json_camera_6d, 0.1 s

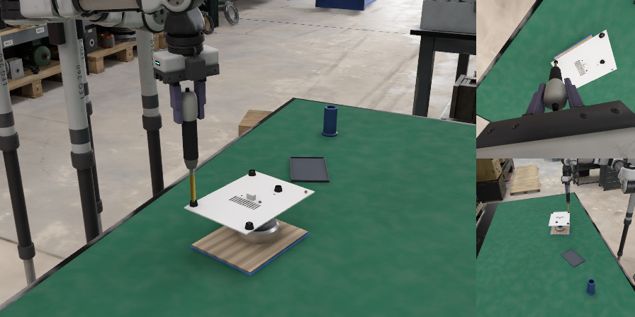R -92 -83 1133, 1 91 40, 85 -22 48, 35. Base. Camera 670, -1 -92 -40
{"arm": {"position": [-0.092, -0.083, 1.133], "rotation": [-0.530, -0.335, 0.779, 0.848, -0.225, 0.480], "gripper": 0.035}, "base": [0.000, 0.000, 0.000]}

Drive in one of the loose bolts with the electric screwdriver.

{"arm": {"position": [-0.091, -0.083, 1.134], "rotation": [-0.530, -0.335, 0.779, 0.848, -0.225, 0.480], "gripper": 0.025}, "base": [0.000, 0.000, 0.000]}
